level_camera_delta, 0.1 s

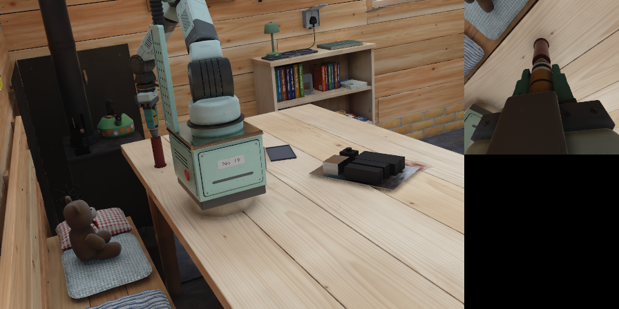R -349 452 1753, 0 100 -1, 15 1 99, 36. Camera 622, -4 33 94, 99 11 0

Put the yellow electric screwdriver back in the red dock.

R500500500500500500464
